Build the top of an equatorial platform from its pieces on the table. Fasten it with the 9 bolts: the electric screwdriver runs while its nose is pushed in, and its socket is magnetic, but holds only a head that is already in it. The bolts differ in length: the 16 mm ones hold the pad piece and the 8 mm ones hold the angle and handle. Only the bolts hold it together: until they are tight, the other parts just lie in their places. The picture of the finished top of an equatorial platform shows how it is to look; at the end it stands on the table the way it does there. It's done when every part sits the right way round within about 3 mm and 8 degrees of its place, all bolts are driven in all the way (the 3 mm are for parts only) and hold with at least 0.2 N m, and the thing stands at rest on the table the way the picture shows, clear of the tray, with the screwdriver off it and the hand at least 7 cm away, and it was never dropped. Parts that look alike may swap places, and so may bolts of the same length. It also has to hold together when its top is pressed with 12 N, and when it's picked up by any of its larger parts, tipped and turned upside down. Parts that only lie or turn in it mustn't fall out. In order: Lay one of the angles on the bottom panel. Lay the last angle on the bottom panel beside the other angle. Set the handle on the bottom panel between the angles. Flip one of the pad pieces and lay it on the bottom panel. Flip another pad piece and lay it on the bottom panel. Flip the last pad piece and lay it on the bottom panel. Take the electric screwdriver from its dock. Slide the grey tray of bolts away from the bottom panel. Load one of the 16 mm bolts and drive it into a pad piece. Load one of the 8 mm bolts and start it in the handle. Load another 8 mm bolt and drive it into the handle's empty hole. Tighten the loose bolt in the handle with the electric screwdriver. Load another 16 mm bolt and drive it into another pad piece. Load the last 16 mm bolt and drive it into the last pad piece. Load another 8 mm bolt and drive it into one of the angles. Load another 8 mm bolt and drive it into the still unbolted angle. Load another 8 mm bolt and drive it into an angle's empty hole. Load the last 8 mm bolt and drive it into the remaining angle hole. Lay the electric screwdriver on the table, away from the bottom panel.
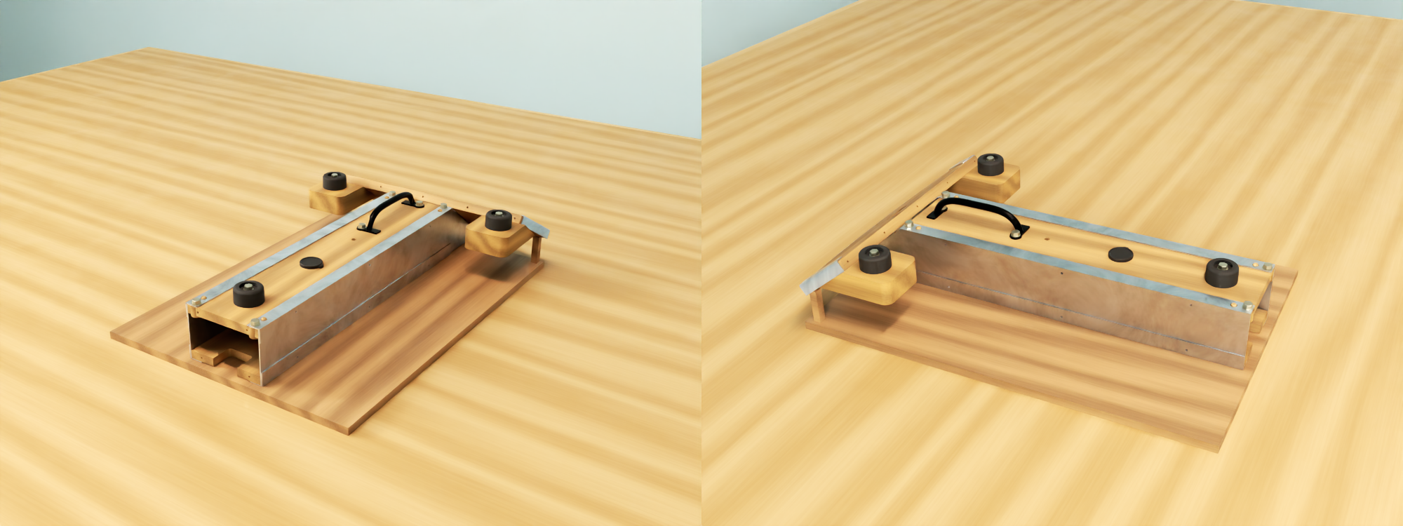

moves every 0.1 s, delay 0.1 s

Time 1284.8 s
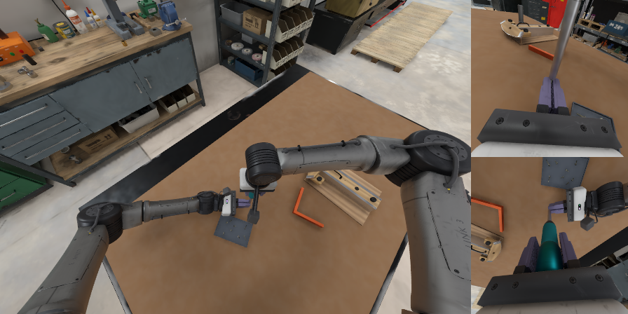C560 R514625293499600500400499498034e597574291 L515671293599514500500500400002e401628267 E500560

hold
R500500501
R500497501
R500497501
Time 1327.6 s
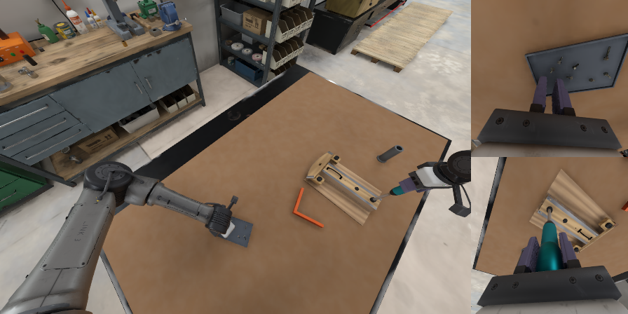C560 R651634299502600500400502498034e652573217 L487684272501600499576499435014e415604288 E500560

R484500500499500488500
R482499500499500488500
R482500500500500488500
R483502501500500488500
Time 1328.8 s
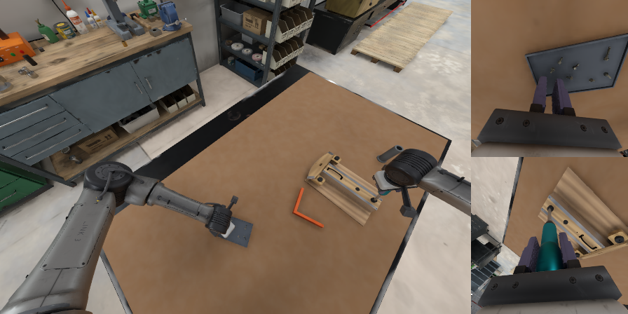C560 R634636299543590500410543498034e650576227 L487684272501600499576499435014e415604288 E500560

R503493500
hold
hold
hold
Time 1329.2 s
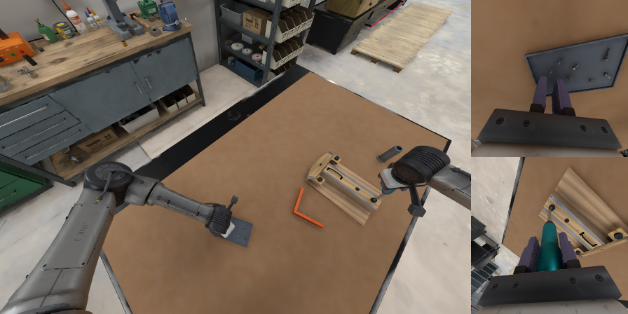C560 R635633299540591500409540498034e651575225 L487684272501600499576499435014e415604288 E500560

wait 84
L500500500500500500495
L501502501
L501505501500501500500
L501508501500502500505
L501509501
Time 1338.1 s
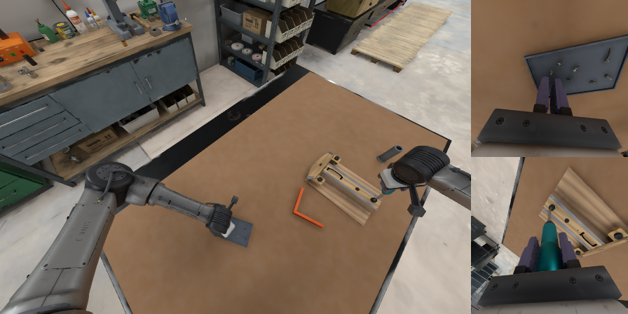C560 R635633299540591500409540498034e651575225 L487686273501600499575499434008e415604288 E500560

L501508501500501500500
L500506501
L500504500
L500503500
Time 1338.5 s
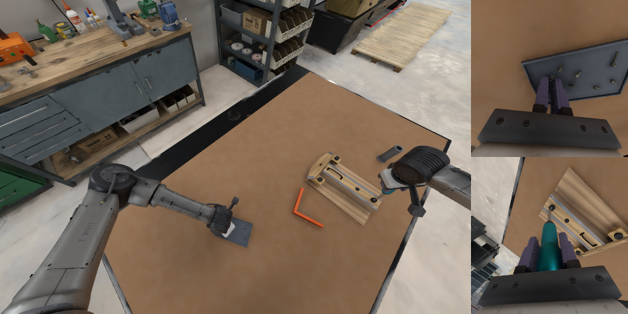C560 R635633299540591500409540498034e651575225 L487689273501600499574499433009e416606288 E500560

hold
hold
hold
hold
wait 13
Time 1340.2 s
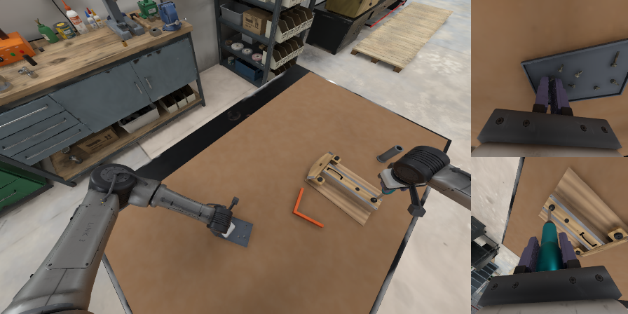C560 R635633299540591500409540498034e651575225 L487689273501600499574499433009e416606288 E500560

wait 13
L500501500
L500500500
hold
hold
hold
L500501500
L500502500
hold
hold
hold
hold
hold
hold
hold
L500502500500500500491
hold
hold
hold
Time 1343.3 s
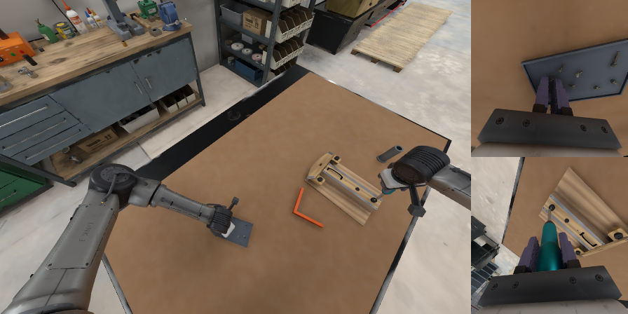C560 R635633299540591500409540498034e651575225 L487689273501600499574499433006e416606288 E500560

hold
hold
hold
hold
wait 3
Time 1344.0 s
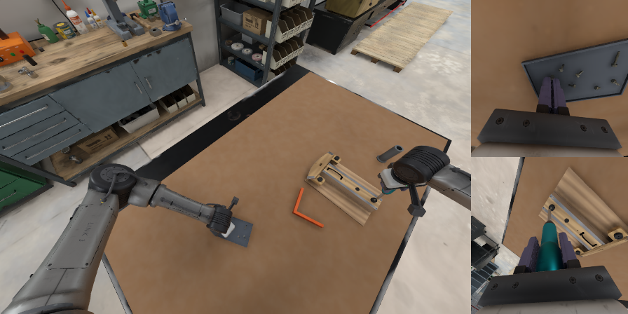C560 R635633299540591500409540498034e651575225 L487689273501600499574499433002e416606288 E500560

hold
hold
hold
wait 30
R500497500 L500499500
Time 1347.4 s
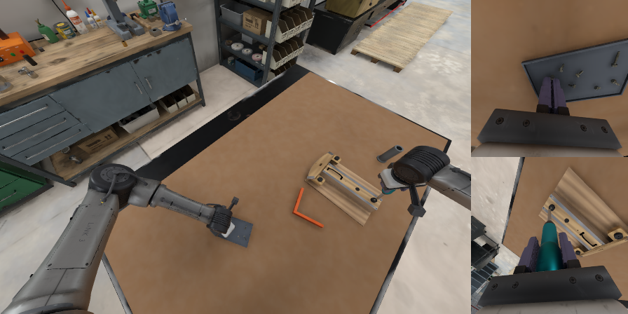C560 R635633299540591500409540498034e651575225 L487689273501600499574499433002e416606288 E500560

R499495500 L501496500
R495493500500500501500 L502492501500501498500
R489490501 L504489503501503495500
R480488501500500502500 L506488507501506490500
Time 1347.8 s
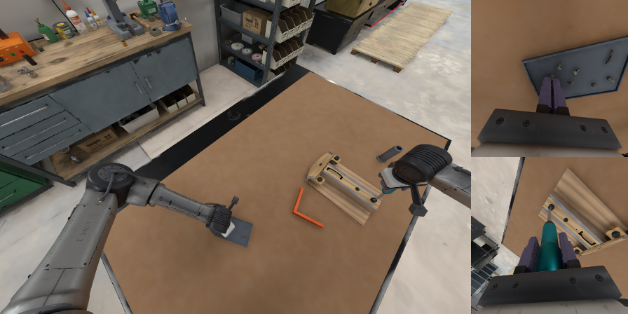C560 R633631299540592499408540498034e651575225 L488687273503600499573497432002e415605288 E500560

R471488502500500503500 L509488510501509486500
R462490501500500503500 L512491511503512481500
R456492500500500504500e495498518 L515493512504515476500
R453494498500500505500 L515494513506516474500
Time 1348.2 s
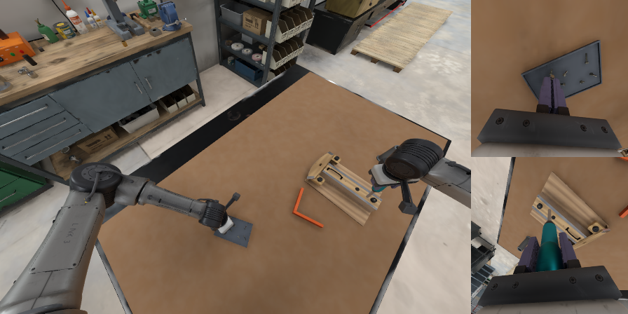C560 R619626299536593500407536498034e649575230 L492682277527596500560483421002e409602287 E500560

R452495497500500505500 L515493515507515473500e478502490
R450493497500500505500e491502526 L515493514508514474500
R449490498500500505500 L514492513509513475500
R451489499500500505500 L515493514511512475500
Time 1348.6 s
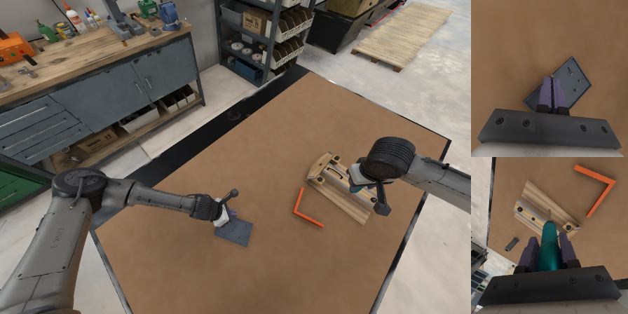C560 R598623297528596500404528498034e646576240 L499679283562579500532475408002e400602283 E500560

R452492498500500505500 L516494515513511474500
R452493497500500505500e483499531 L515493513513510474500
R452493498500500505500 L515492512513508475500e498523488
R454493498500500505500 L516491512512506478500
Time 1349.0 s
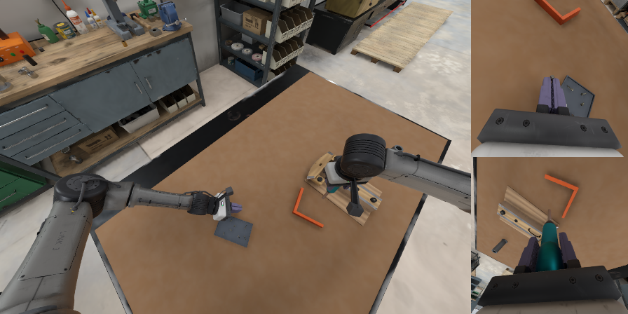C560 R576620296521598500402521499034e639576254 L505676289587549500508486401002e399605281 E500560

R455494497500500505500 L516492509510505483500e504525488
R453494497500500505500 L516493506507503488500
R450495498500500505500 L514494504504501493500
R449495499500500505500 L509495502
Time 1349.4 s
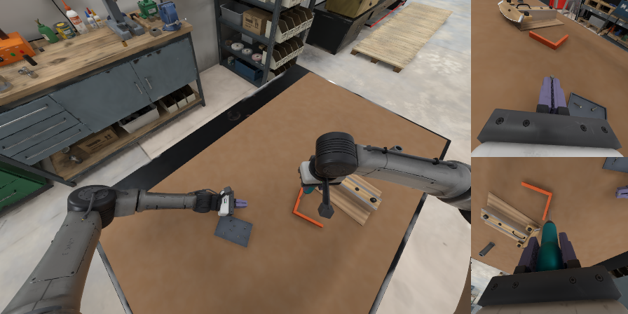C560 R555618295514599500401514499034e629577267 L512672293596528499500499400002e400616276 E500560

R451495499500500505500 L505497501500500499500
R452494498500500505500e467498527 L503499500
R455493497501500505500
R456494497501500505500
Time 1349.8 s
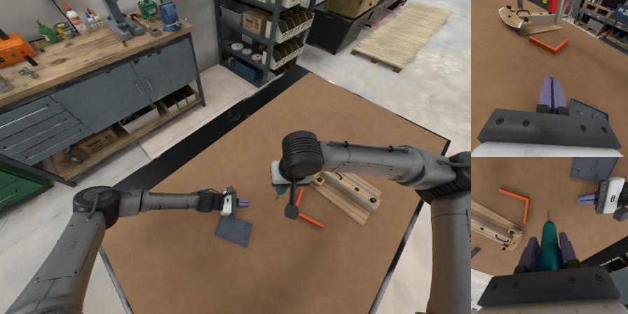C560 R534616293506600500400506498034e615578281 L515671292596526500501499400002e403617274 E500560

R458498497500500504500
R466503498500499504500
R475508500
R485511500500500502500
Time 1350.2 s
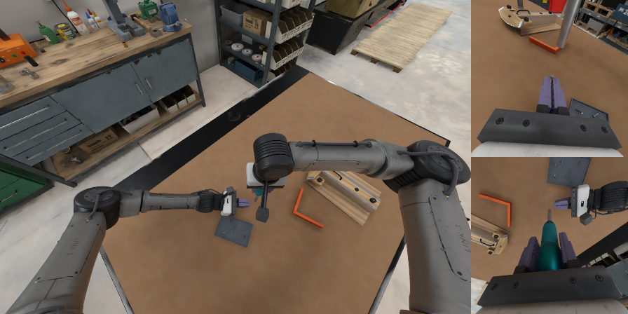C560 R518617292500600500400500497034e600580289 L515672292596527500501499400002e403618274 E500560

R493512500
R498510501
R499507501
hold
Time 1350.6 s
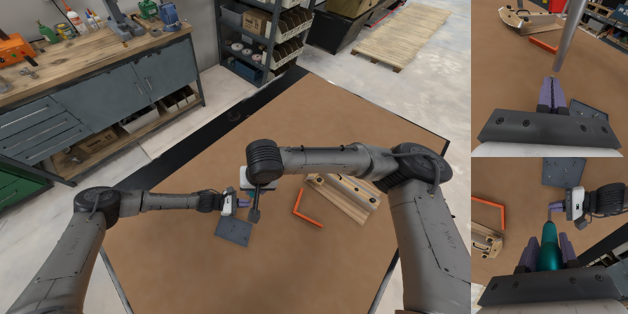C560 R515622292499600500400499497034e597583290 L515672292596527500501499400002e403617274 E500560

hold
hold
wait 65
R501500500
R502502500
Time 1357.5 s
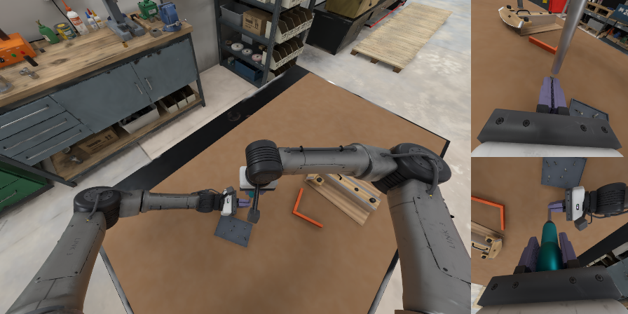C560 R514622292499600500400499497034e597584290 L515672292596527500501499400002e403617274 E500560

R502504500
R502506501
R502506501 L500499501
R501505500
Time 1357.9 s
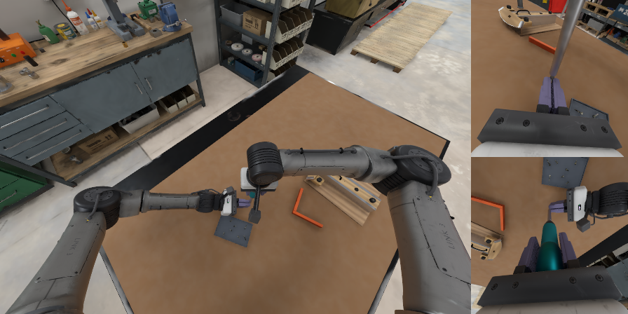C560 R515624292499600500400499497034e598585290 L515672292596527500501499400002e403617274 E500560

R500503500 L500500500
R500502500
hold
R500501500
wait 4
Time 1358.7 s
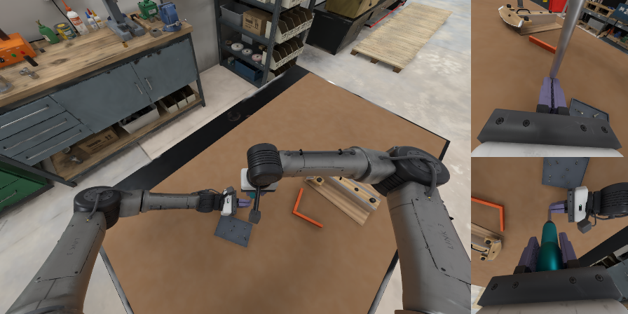C560 R515625292499600500400499497034e598586289 L515672292596527500501499400002e403617274 E500560

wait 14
R499500500
R498498499
hold
R499499500
R499501501
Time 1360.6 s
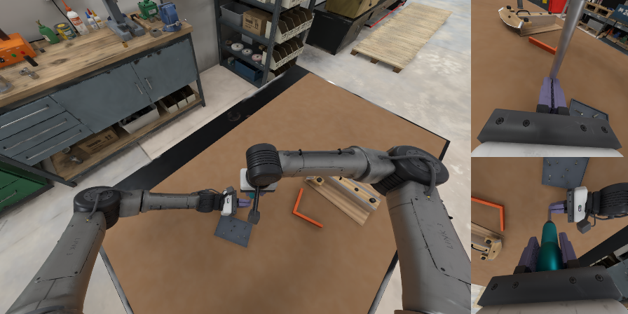C560 R515625292500600500400500497034e597585290 L515672292596526500501499400002e403617274 E500560

R499502501
R500503500
R500504500
R501506500
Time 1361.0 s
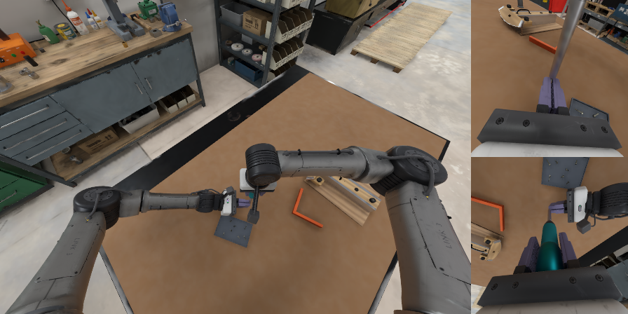C560 R515626292499600500400499497034e597586290 L515672292596527500501499400002e403617274 E500560

R500506500
R500505500
hold
hold
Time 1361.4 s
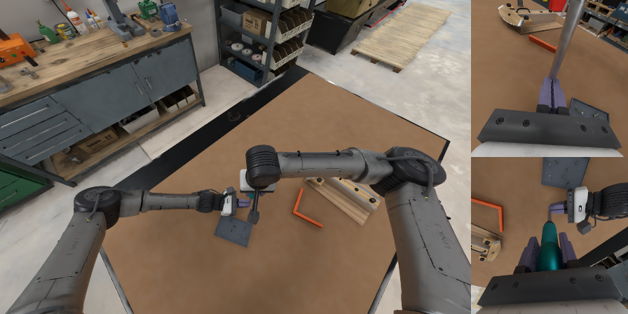C560 R515627292499600500400499497034e597587290 L515673292596528500501499400002e403617274 E500560

hold
hold
hold
R500500500
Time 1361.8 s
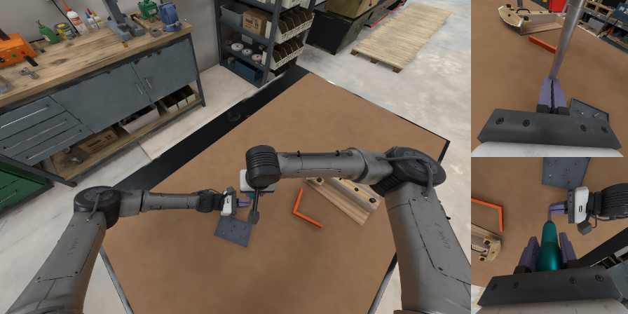C560 R515627292500600500400500497034e597587290 L515673292596527500500499400002e403617274 E500560

R500497500
R500497500
hold
hold
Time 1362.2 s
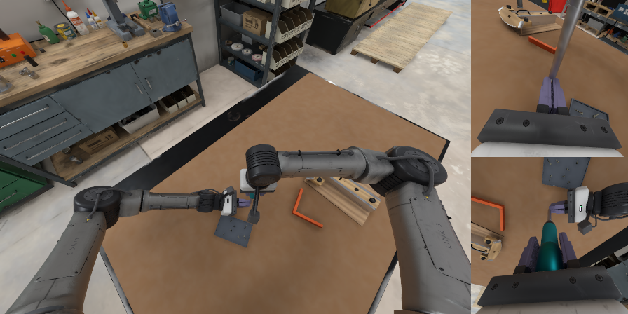C560 R515626292500600500400500497034e597586290 L515672292596527500500499400002e403617274 E500560

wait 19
L500500500500500500514
L500500500500500500510
hold
hold
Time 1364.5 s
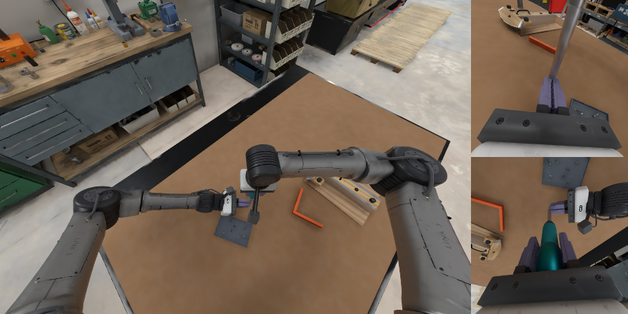C560 R515626292500600500400500497034e597586290 L515672292596527500501499400002e403617274 E500560

hold
hold
hold
hold
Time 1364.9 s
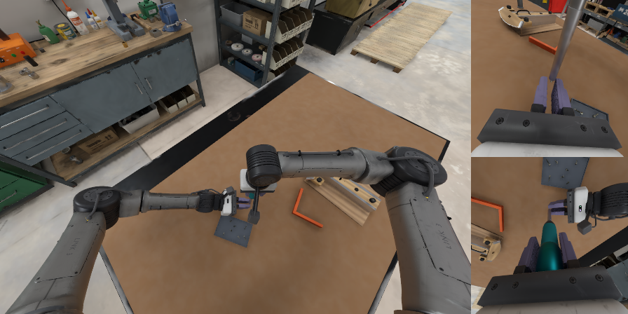C560 R515626292499600500400499497034e597586289 L515672292596527500501499400012e403617274 E500560

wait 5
R500496500 L499500500
R500492500 L496501499
R500490501 L491502500
R500489501 L487504501
R499490501 L485504501
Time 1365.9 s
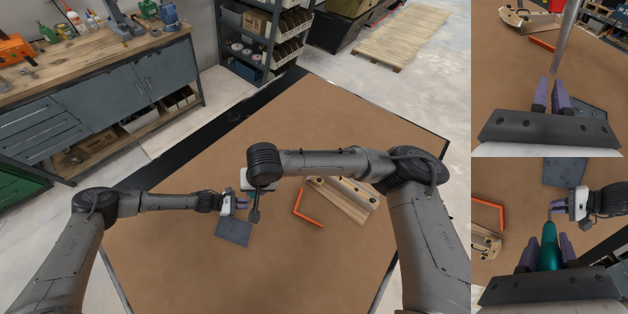C560 R515624292499600500400499497034e597585290 L513673292596527500501499400012e402617273 E500560

R499492500 L485503500
L489503499
R500498500 L493502500
hold
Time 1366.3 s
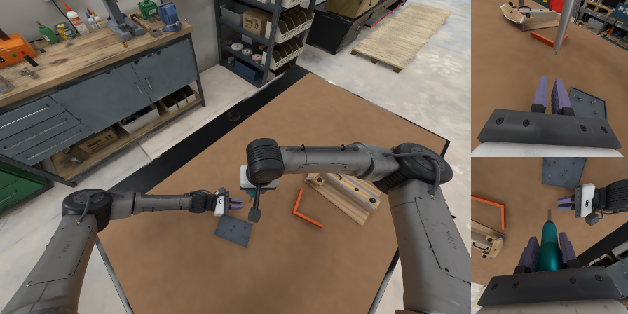C560 R515621292499600500400499497034e597583290 L507674292596527500501499400012e398616271 E500560

hold
hold
hold
hold
hold
R500499500
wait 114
R504499501 L501500500
R508499502 L504500499501501501505
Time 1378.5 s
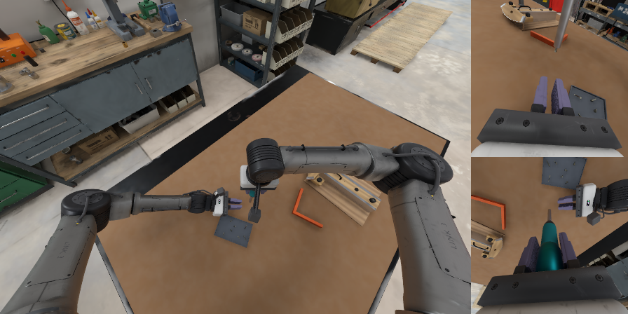C560 R515621292499600500400499497034e597583290 L506674292596527500501499400012e397616271 E500560

R516501505 L510499496501502504500
R525503508 L515498492501503506500
R534503511 L521498487502505511500
R541503513 L525498481503507515500
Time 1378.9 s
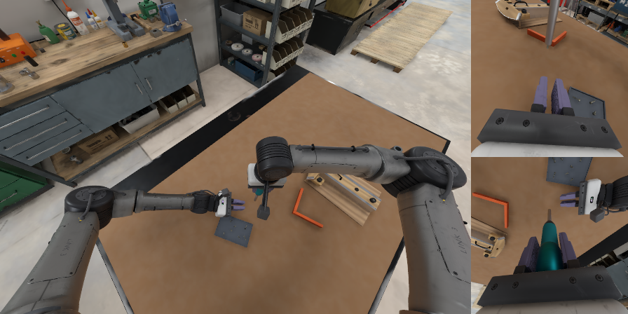C560 R522622294499600500400499497034e604584287 L510674290595532498498500400013e400615274 E500560

R547503513 L523499478505509518497
R550502512e539494471 L516502476506510521500
R549501512 L506504477506510523500
R547500514 L498505478507511524507
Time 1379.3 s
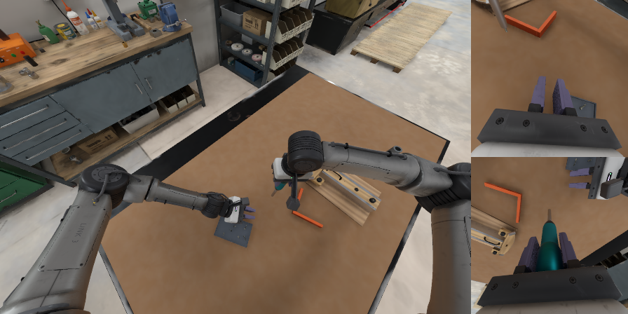C560 R541623300499600500400499497034e620582276 L520674281582556490485504401017e414602287 E500560

R547500514 L489504481508511525500e555445521
R548500514 L481504484508511525500
R548501514 L473504488508511525500
R547501515e518493475 L468503494509510525500e549455501
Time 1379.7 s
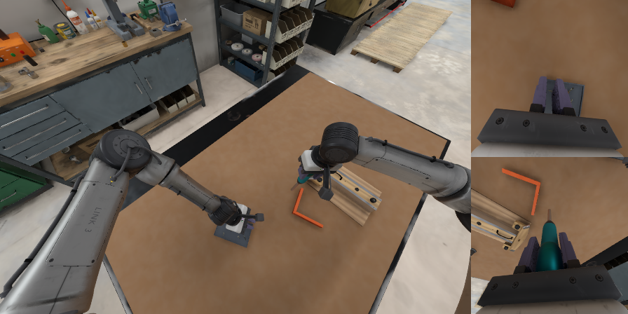C560 R562623306499600500400499497034e633580263 L516675272554583487467506406014e437578297 E500560

R545501514 L465503498509509525500e528474498
R543501513e513495480 L464505499508509524500e513490499
R545502512 L467509498507508521500e506503500
R549500514 L474511501506506517500e501510500
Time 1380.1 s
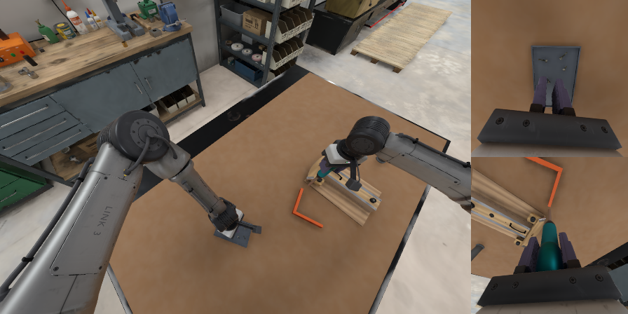C560 R582624313499600500400499497034e640579253 L501677270519598493452503412014e450566297 E500560

R551503514e509500485 L483514502504504511500e499516500
R549502514 L490512501502503506500e498514500
R545503512 L494509500500501503500
R542500512 L498504501500500501500
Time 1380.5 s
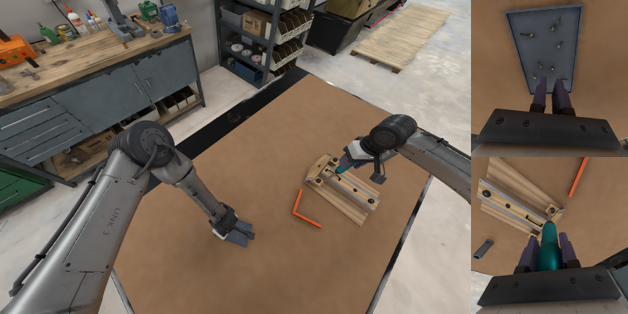C560 R605626316499600500400499499034e643577243 L492683269500600499444499417014e450571296 E500560

R537505511
R531509508 L501501500
R521511505
R513511504
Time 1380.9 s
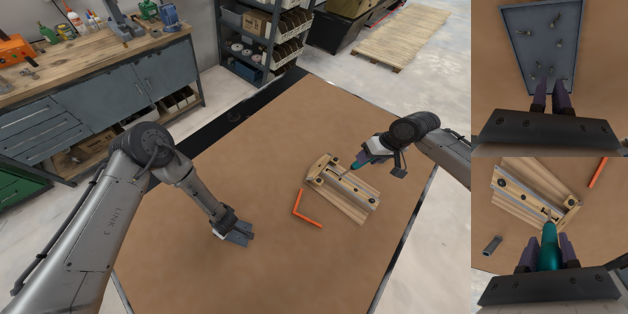C560 R621630324499600500400499497034e645579245 L492686270500600499446499416014e450574297 E500560

R506509503
R502505501
R500502500
hold
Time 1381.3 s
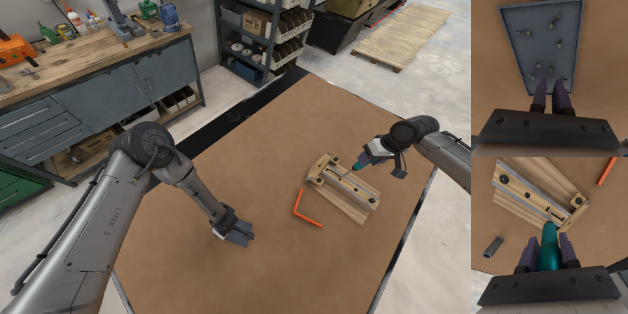C560 R624634325500600500400500497034e644581245 L492686270500600499446499416014e450574297 E500560

hold
hold
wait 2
Le496503500
hold
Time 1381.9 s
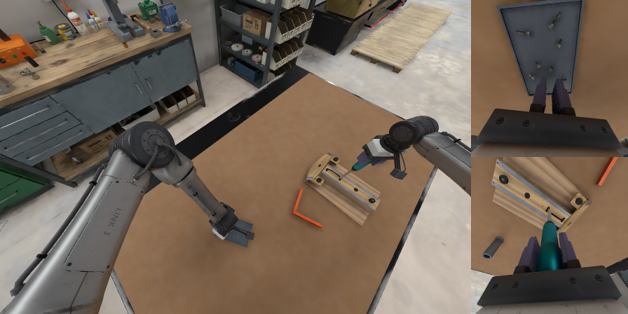C560 R624634325500600500400500497034e644581245 L492686270500600499446499416014e450574297 E500560

hold
hold
hold
hold
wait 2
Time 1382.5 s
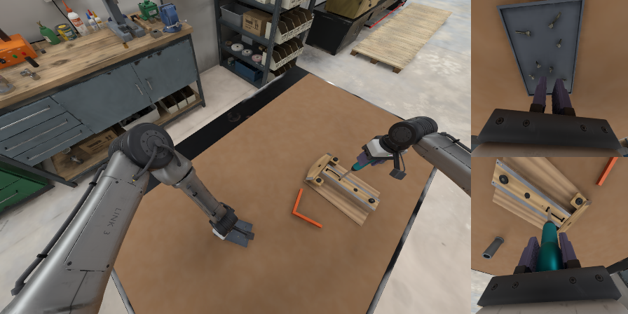C560 R625632322500600500400500499034e644578242 L492684269500600499444499417014e450573297 E500560

hold
hold
hold
hold
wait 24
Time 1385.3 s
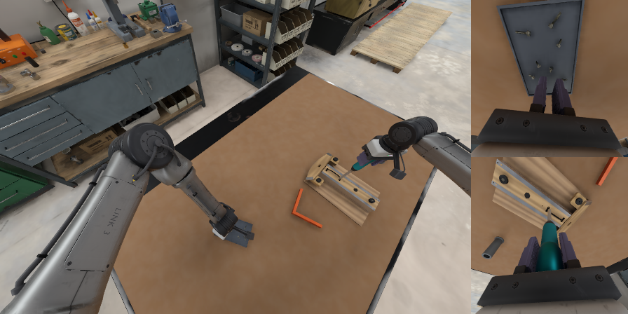C560 R625632322500600500400500499034e644578242 L492684269500600499444499417014e450573297 E500560

hold
hold
hold
hold
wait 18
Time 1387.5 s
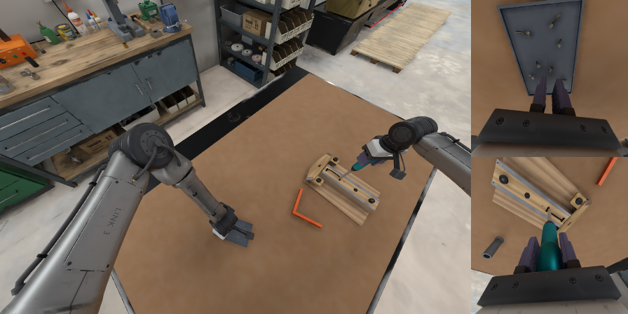C560 R625632322500600500400500499034e644578242 L492684269500600499444499417014e450573297 E500560

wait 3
R501502499
R501504498
R501505497
R501504498
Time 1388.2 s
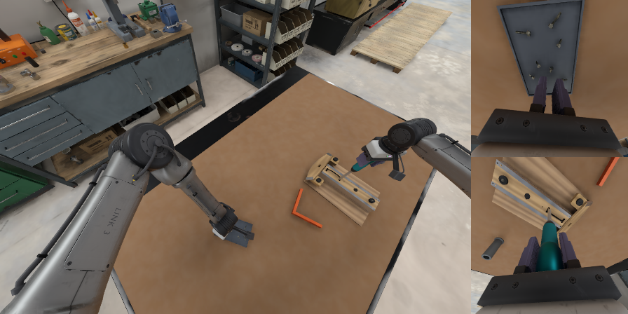C560 R625634321500600500400500499034e644579242 L492684269500600499444499417014e450573296 E500560

R501503500
R501503500
hold
hold
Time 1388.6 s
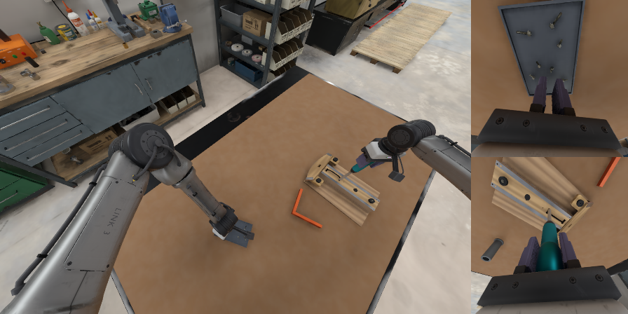C560 R625634321499600500400499499034e644579241 L492684269500600499444499417014e450573296 E500560

hold
hold
hold
hold
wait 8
